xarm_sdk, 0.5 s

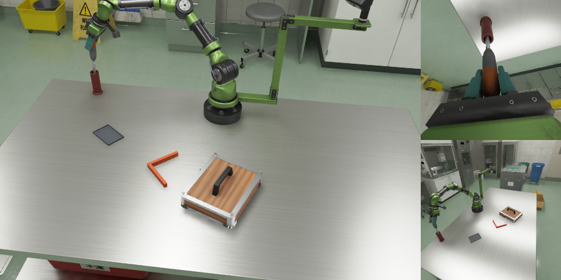R -82 -597 247, -6 -47 -88, 99 -13 0, 33. Camera 1494 81 1092, -76 -7 -64, -11 99 3
arm.set_servo_cartesian([-81.9, -597.1, 247.2, -180.0, 28.6, 82.5])
arm.set_gripper_position(299)

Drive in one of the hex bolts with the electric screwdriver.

arm.set_servo_cartesian([-59.6, -570.7, 324.7, -179.2, 32.7, 84.2])
arm.set_gripper_position(209)
